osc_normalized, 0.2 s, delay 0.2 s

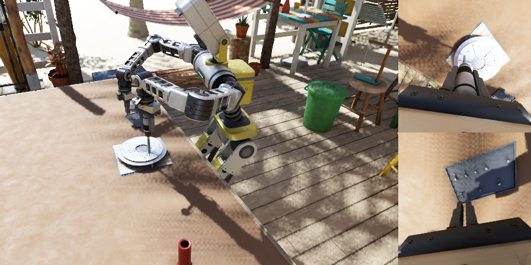R 444 -249 42, -1 2 -100, -26 96 3, 7. L 387 176 194, 0 0 -100, 62 -79 0, 33. Base. Camera 498 1232 873, -25 -79 -55, -96 28 4

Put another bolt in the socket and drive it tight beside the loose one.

[0.000, 0.002, -0.009, -0.002, 0.001, 0.003, 0.84, 0.000, 0.000, 0.000, 0.000, 0.000, 0.000, 0.58, 0.000, 0.000, 0.000]
